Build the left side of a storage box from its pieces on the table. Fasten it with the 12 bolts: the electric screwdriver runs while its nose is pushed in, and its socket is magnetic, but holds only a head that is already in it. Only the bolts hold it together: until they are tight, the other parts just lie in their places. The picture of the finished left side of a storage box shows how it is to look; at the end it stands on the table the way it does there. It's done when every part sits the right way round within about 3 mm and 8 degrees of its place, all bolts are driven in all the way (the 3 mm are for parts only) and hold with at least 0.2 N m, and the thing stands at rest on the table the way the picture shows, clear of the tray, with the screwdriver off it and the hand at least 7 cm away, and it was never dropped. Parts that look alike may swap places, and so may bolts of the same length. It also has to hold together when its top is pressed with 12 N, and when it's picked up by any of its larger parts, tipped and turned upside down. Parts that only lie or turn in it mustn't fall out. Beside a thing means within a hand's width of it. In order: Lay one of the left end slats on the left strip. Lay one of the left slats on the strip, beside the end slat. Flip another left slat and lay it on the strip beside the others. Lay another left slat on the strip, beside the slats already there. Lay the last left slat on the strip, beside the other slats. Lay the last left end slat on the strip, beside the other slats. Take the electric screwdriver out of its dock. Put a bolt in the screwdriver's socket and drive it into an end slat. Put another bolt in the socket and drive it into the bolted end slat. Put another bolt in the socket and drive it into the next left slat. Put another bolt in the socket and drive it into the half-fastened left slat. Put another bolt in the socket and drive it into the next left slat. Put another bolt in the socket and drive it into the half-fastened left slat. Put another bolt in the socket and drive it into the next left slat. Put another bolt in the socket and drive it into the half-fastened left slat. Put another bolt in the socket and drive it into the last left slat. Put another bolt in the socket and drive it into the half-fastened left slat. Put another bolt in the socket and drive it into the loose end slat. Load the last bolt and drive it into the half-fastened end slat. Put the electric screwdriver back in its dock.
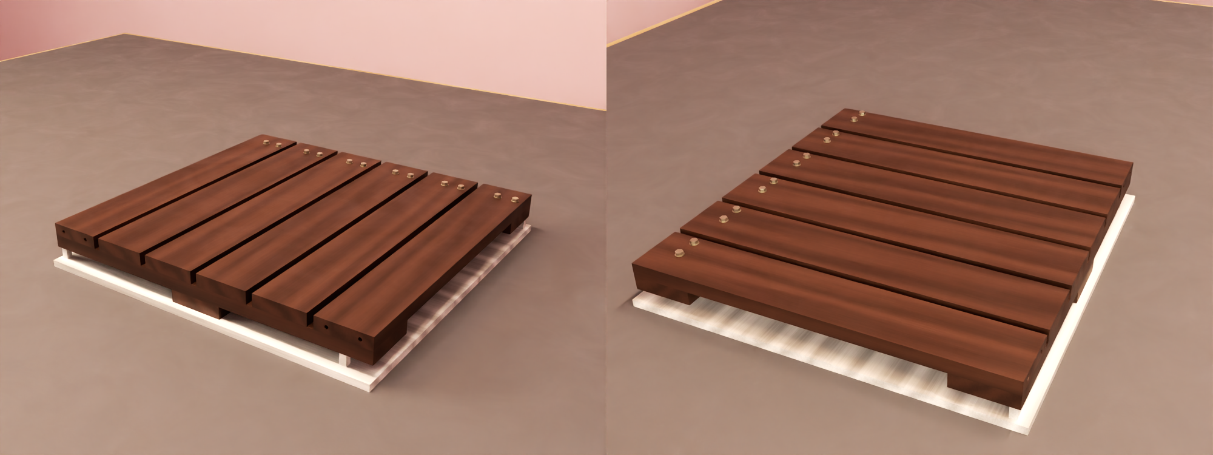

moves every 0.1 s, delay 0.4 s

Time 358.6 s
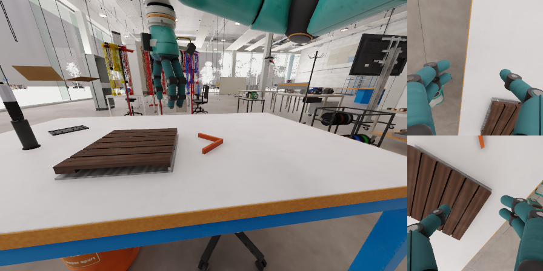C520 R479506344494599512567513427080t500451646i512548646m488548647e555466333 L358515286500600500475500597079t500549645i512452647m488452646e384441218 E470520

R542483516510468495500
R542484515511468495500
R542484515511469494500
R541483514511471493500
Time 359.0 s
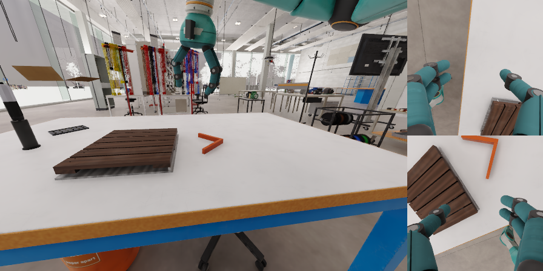C520 R497498352488597521593518469080t500451646i512548646m488548647e575461331 L358515286500600500475500597079t500549645i512452647m488452646e384440218 E470520

R536484512510474494500
R528488510509478495500
R519491508506485496500
R511495505504492497500
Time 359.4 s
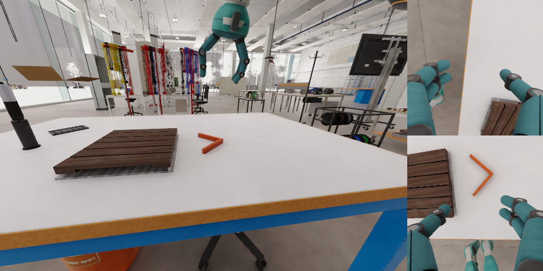C520 R515491359483594530598512517080t500451646i512548646m488548647e595456323 L358515286500600500475500597079t500549645i512452647m488452646e384440218 E470520

R505498503502496499500
hold
hold
hold
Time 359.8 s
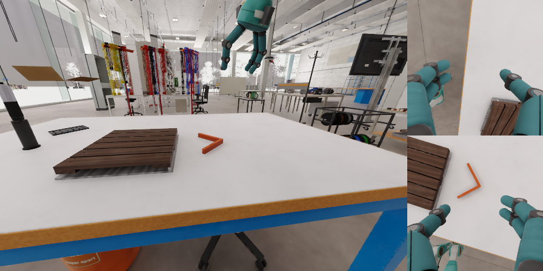C520 R527485364479591536587501549080t500451646i512548646m488548647e606451315 L358515286500600500475500597079t500549645i512452647m488452646e384441218 E470520

hold
hold
hold
B502502500
B504504499
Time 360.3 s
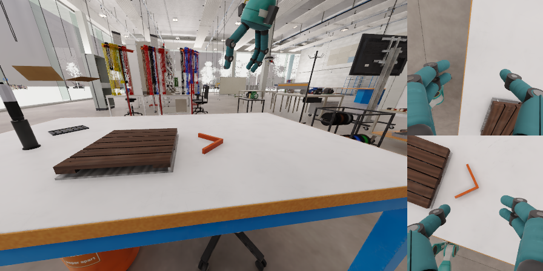C520 R528484365478591537586500552080t500451646i512548646m488548647e607450314 L358515286500600500475500597079t500549645i512452647m488452646e384441218 E470520

R499500500 B508508498
B511512498
B514515498
B517518497
B520520496
B522523496
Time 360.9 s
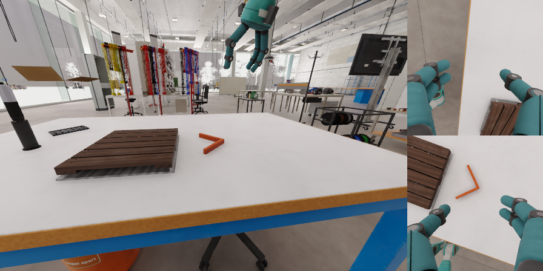C520 R528485359478591537586500551080t500451646i512548646m488548647e606451307 L357516280500600500475500597079t500549645i512452647m488452646e382441212 E470520

B525526496
B527528495
B529531495
B531533495
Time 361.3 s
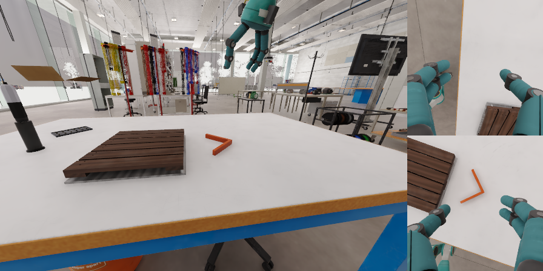C520 R525483364479591537586500550080t500451646i512548646m488548647e603449312 L354514288500600500476500597079t500549645i512452647m488452646e378439219 E470520

B534534494
B535535493
B536537493
B536538494
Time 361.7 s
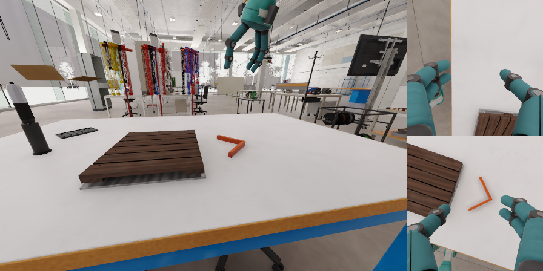C520 R525483364479591537587500550080t500451646i512548646m488548647e602449312 L353514289500600500477500597079t500549645i512452647m488452646e377440220 E470520

B537539494
B537539494
B538539493
B538538493
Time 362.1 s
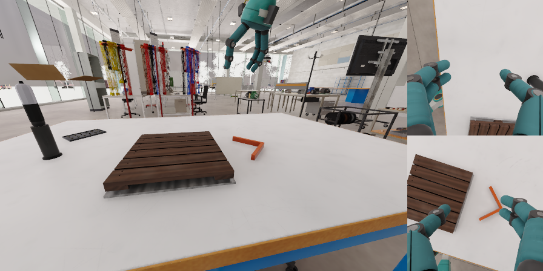C520 R526483364479591537586500550080t500451646i512548646m488548647e603449312 L354514289500600500477500597079t500549645i512452647m488452646e379439220 E470520

B537538493
B536538494
B535537494
B534535494
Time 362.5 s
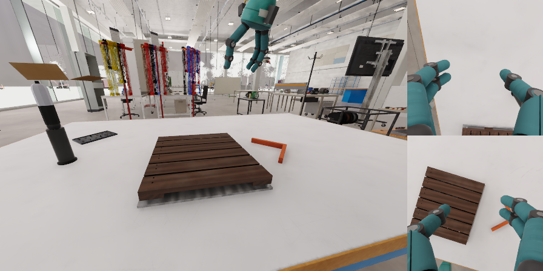C520 R525488368479591537587500549080t500451646i512548646m488548647e602454315 L352519293500600500477500597079t500549645i512452647m488452646e377444225 E470520

B533534494
B531532494
B529530495
B526527495
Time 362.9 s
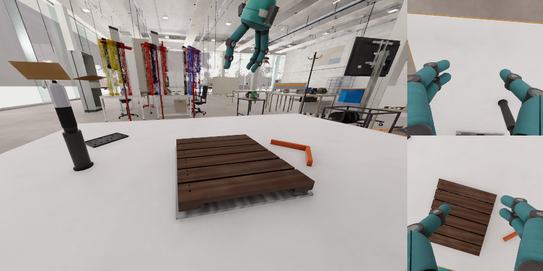C520 R522484363479591537587500550080t500451646i512548646m488548647e600450310 L350515288500600500477500597079t500549645i512452647m488452646e375440219 E470520

B524525496
B521522496
B519520497
B516517497
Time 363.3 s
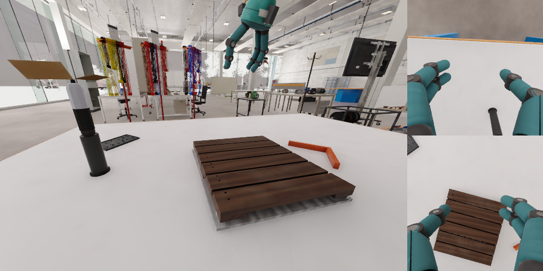C520 R524486365479591537586500550080t500451646i512548646m488548647e602452312 L353517288500600500476500597079t500549645i512452647m488452646e378442220 E470520

B513514498
B510510498
B507507499
hold
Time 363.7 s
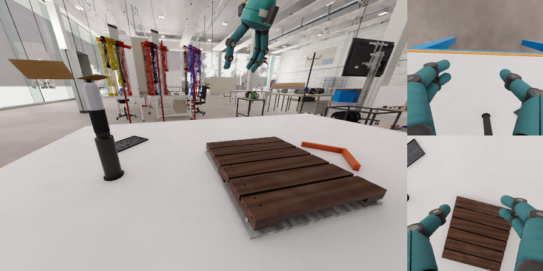C520 R527486365479591537586500550080t500451646i512548646m488548647e605451312 L355517289500600500477500597079t500549645i512452647m488452646e380442220 E470520

hold
hold
hold
hold
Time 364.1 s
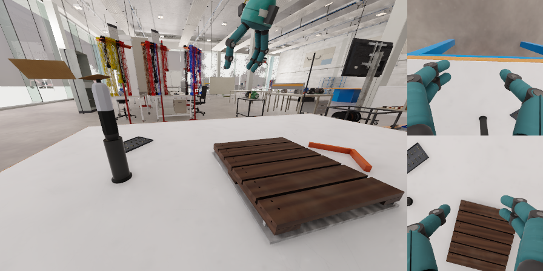C520 R529483365479591537586500550080t500451646i512548646m488548647e607448312 L358514289500600500477500597079t500549645i512452647m488452646e383439220 E470520

hold
hold
hold
hold
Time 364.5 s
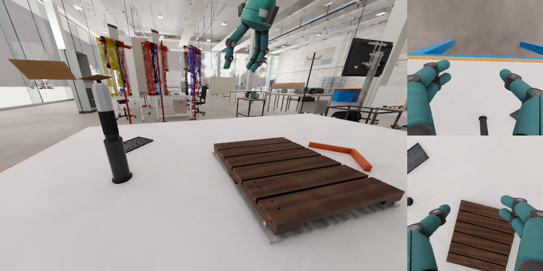C520 R529483365479591537586500550080t500451646i512548646m488548647e607448312 L358514289500600500476500597079t500549645i512452647m488452646e383439220 E470520

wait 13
R499500499
R497500495
R493500489499499499500
R487500480498498498500
R481500473497498497500
R477500467497497497500
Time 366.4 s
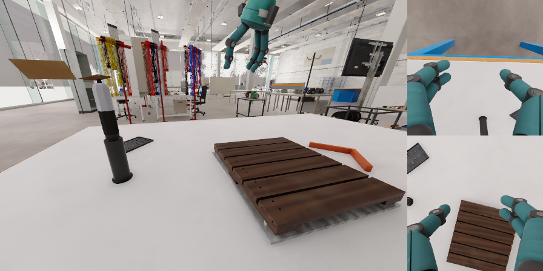C520 R529483365479591537586500550080t500451646i512548646m488548647e607448312 L358514289500600500476500597079t500549645i512452647m488452646e383439220 E470520

R475501463497497497500
R474502462496497496500
R473502462496496496500
R474500462496496497500
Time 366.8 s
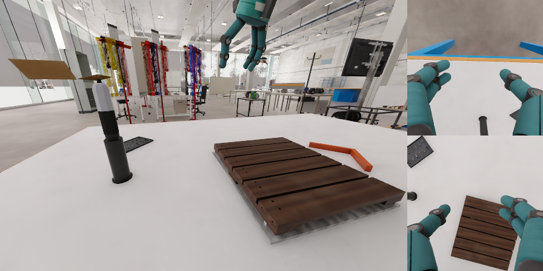C520 R524483357481592534585499552080t500451646i512548646m488548647e604449315 L358514289500600500476500597079t500549645i512452647m488452646e383439220 E470520

R475498461496497497500e467499515
R474500460496497497500e464494513
R472502462496496497500e463489511
R470502466496496496500e461487508 Le500501500
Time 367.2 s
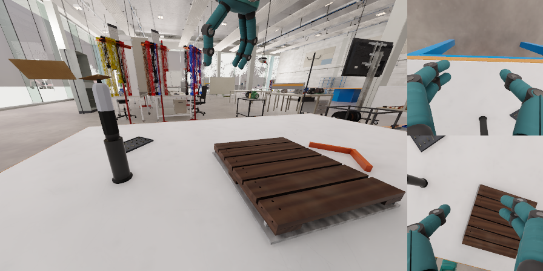C520 R513483340484594529583497556080t500451646i512548646m488548647e593452322 L358514289500600500476500597079t500549645i512452647m488452646e383439220 E470520

R469500473495497496500e460487506
R465497485495496498500
R463506496494496496500e461495503
R458500507496496497500e460490500
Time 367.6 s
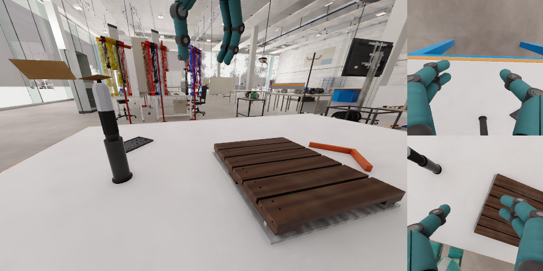C520 R501483323487596523579496561080t500451646i512548646m488548647e578449328 L358514289500600500476500597079t500549645i512452647m488452646e383439220 E470520

R455500513496496497500
R455501515495496497500
R455497515496495498500
R457502515496495498500e458498491
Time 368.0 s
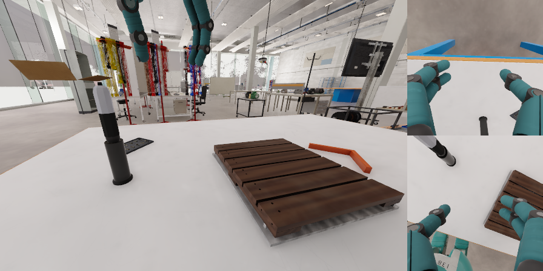C520 R483486314492598515576496565080t500451646i512548646m488548647e557448329 L354516288500600500477500597080t500549645i512452647m488452646e379441220 E470520

R458503515496496498500e460492487
R460501513496496498500
R465503511497497498500
R475502508498498499500
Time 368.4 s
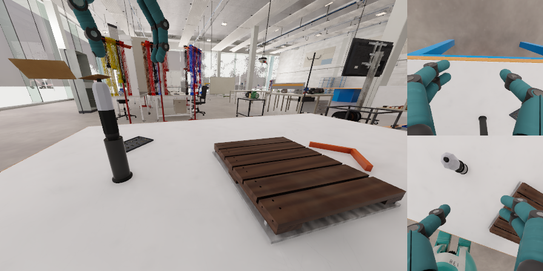C520 R467483321496600508571497570080t500451646i512548646m488548647e541444329 L358513289500600500476500597080t500549645i512452647m488452646e383439220 E470520

R486500505
R495500503500499500500
hold
hold
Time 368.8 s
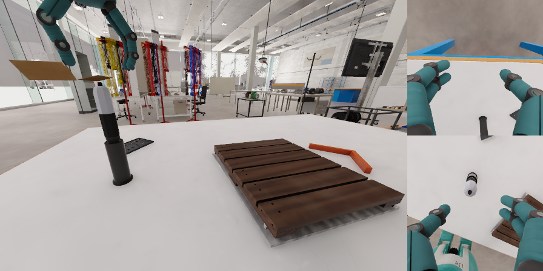C520 R447487325500600501568499574080t500451646i512548646m488548647e520445321 L354517288500600500477500597080t500549645i512452647m488452646e379441220 E470520

hold
hold
hold
hold
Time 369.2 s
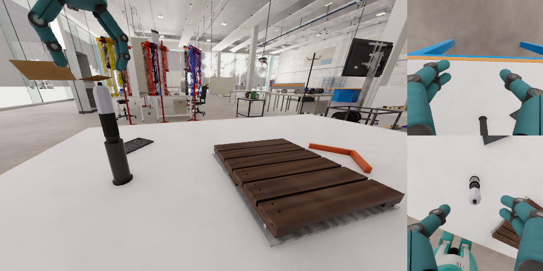C520 R443487327501600500566499575080t500451646i512548646m488548647e515445319 L354516288500600500477500597080t500549645i512452647m488452646e379441220 E470520

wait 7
R500501500500502500500
R500504499500507500500
R501508498500514500500
R501513498500520500500
R501518498500522500500
R500522497500520500500
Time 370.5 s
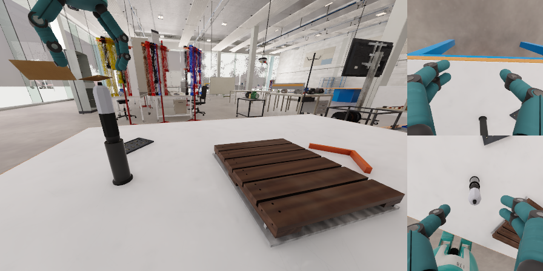C520 R443487327501600500567499574080t500451646i512548646m488548647e516445319 L354516288500600500477500597080t500549645i512452647m488452646e379441220 E470520

R500525498500514500500
R500526499500507500500
R500526500
R501527500
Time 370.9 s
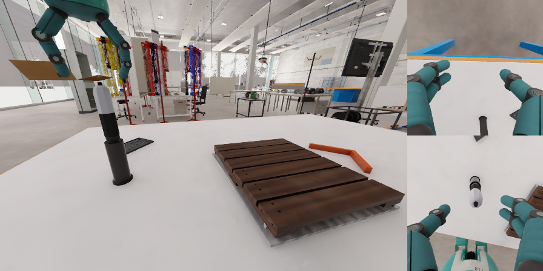C520 R444493326501600500584499554080t500451646i512548646m488548647e517448320 L354516288500600500477500597080t500549645i512452647m488452646e379441220 E470520

R501526500
R500523500
R500518500
R500512500
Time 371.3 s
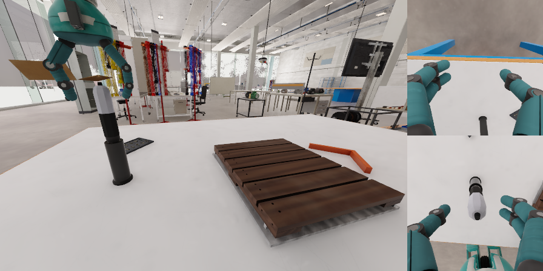C520 R444504325501600500591499542080t500451646i512548646m488548647e518453322 L354516288500600500477500597080t500549645i512452647m488452646e379441220 E470520

R500507501
hold
hold
hold
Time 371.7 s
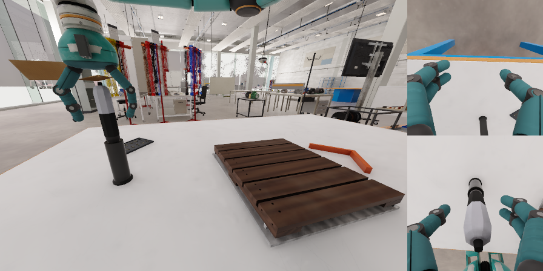C520 R444514325501600500591499542080t500451646i512548646m488548647e518459323 L354516288500600500477500597080t500549645i512452647m488452646e379441220 E470520

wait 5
R500501499
hold
R500502500
R500502500
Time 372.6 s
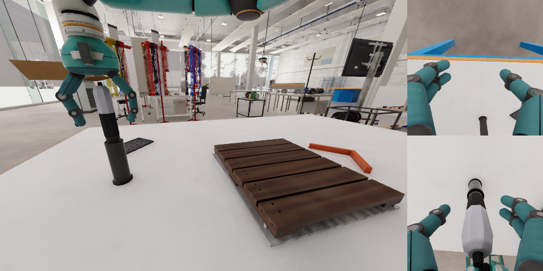C520 R444515326501600500591499542080t500451646i512548646m488548647e518460323 L354516288500600500477500597080t500549645i512452647m488452646e379441220 E470520

R500503500
R500503500
R500503500
R500503500
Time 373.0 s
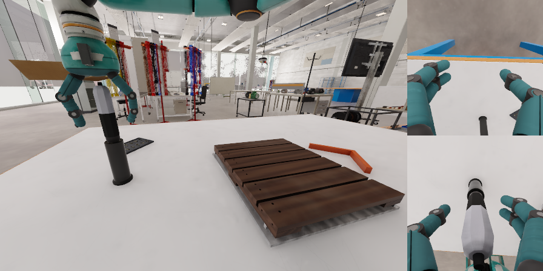C520 R444516326501600500591499542080t500451646i512548646m488548647e518460323 L354516288500600500477500597080t500549645i512452647m488452646e379441220 E470520

hold
R500502500
R500503500
R500503500
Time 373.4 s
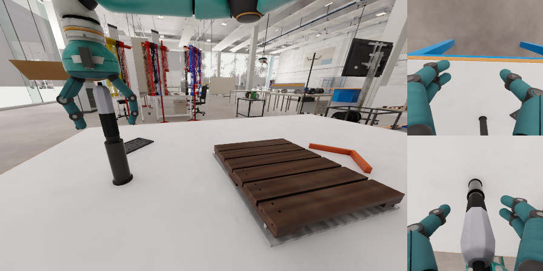C520 R444517326501600500591499542080t500451646i512548646m488548647e518460323 L354516288500600500477500597080t500549645i512452647m488452646e379441220 E470520

R500502500
R500503500
R500503500
R500503500
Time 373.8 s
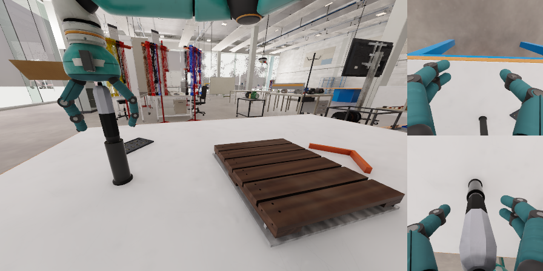C520 R444518326501600500591499542080t500451646i512548646m488548647e518461323 L354516288500600500477500597080t500549645i512452647m488452646e379441220 E470520

R500503500
R500503500
R500500500
hold
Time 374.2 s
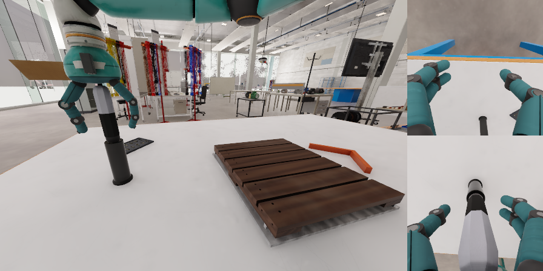C520 R444519326501600500591499542080t500451646i512548646m488548647e518462323 L354516288500600500477500597080t500549645i512452647m488452646e379441220 E470520

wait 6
Rt500502500i500498500m500498500
Rt500504500
Rt500508499i500494500m500494500
Rt500517499i500488500m500488500
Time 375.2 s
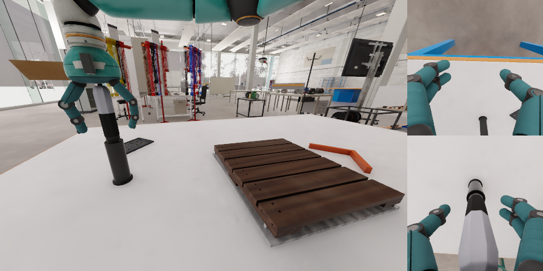C520 R444519325501600500591499542079t500451646i512548646m488547647e518462323 L354516288500600500477500597080t500549645i512452647m488452646e379441220 E470520

Rt500527495i500479498m500479498
Rt500531491i500474495m500474495
Rt500491501i500504500m500504500
Rt500480504m500513502
Rt500477504
Rt500491501i500506501
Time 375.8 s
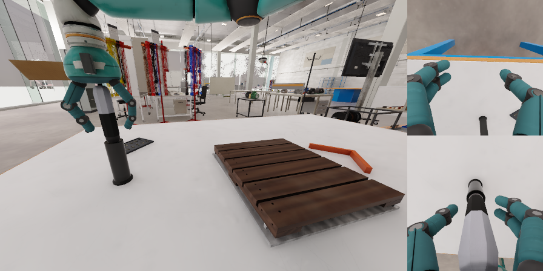C520 R444519325501600500591499542050t500469644i512536646m488535646e518462323 L354516288500600500477500597080t500549645i512452647m488452646e379441220 E470520

Rt500498500
hold
Rt500502500i500498500m500498500
Rt500505500i500495500m500495500
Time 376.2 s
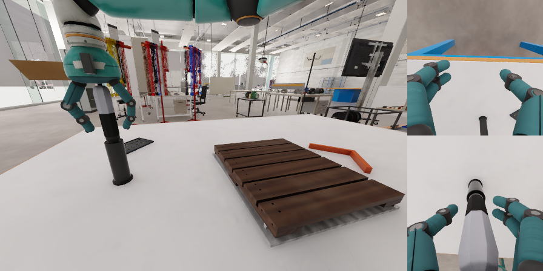C520 R444519325501600500591499542059t500461645i512537646m488537647e518462323 L354516288500600500477500597080t500549645i512452647m488452646e379441220 E470520

Rt500505500i500495500
Rt500505500i500495500m500495500
Rt500505500i500495500m500495500
hold
Rt500513497i500490498m500490498
Rt500519495i500485497m500485497
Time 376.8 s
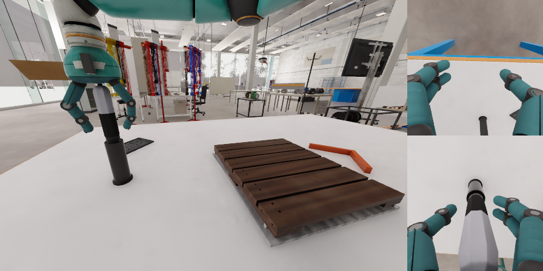C520 R444519325501600500591499542056t500462645i512536647m488536647e518462323 L354516288500600500477500597080t500549645i512452647m488452646e379441220 E470520

Rt500500501i500499500m500499500
Rt500496502i500502501m500502501
Rt500500501i500499501m500499501
Rt500514496i500490498m500490498
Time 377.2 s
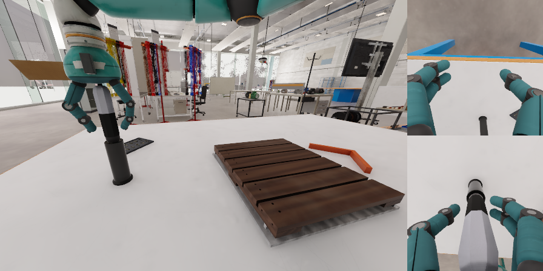C520 R444519325501600500591499542043t500469645i512530646m488530646e518462323 L354516288500600500477500597080t500549645i512452647m488452646e379441220 E470520

Rt500524491i500482494m500482494
Rt500527488i500478492m500478492
Rt500520492i500484495m500485495
Rt500523489i500481493m500482493
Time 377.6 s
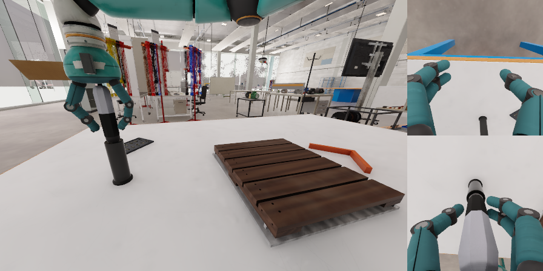C520 R444519325501600500591499542034t500474645i512525646m488525646e518462323 L354516288500600500477500597080t500549645i512452647m488452646e379441220 E470520

Rt500524488m500481493
Rt500526487i500479492m500479492
hold
Rm500480492
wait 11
R500499500
R500497500
R500493500
R500488500
R500481500
R500475500
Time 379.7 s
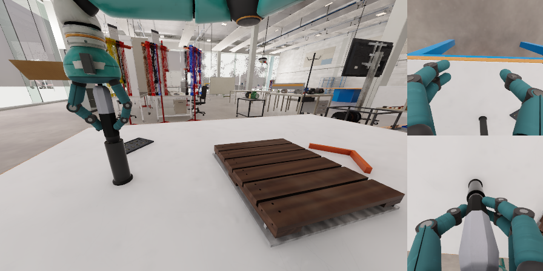C520 R444519325501600500591499542019t500482643i512519645m488518645e518462323 L354516288500600500477500597080t500549645i512452647m488452646e379441220 E470520

R499471500
R499468500
R499465499
R500463499
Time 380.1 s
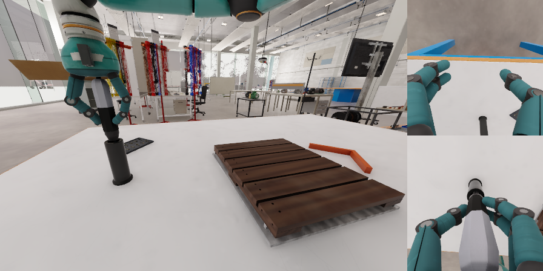C520 R444515326501600500591499542019t500482643i512519645m488518645e518459323 L354516288500600500477500597080t500549645i512452647m488452646e379441220 E470520

R500466500
R500471500
R501479501
R501486500
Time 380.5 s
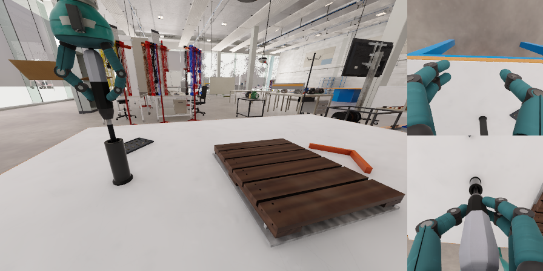C520 R444501325501600500591499542019t500482643i512519645m488518645e518452321 L354516288500600500477500597080t500549645i512452647m488452646e379441220 E470520

R500492500
hold
hold
hold
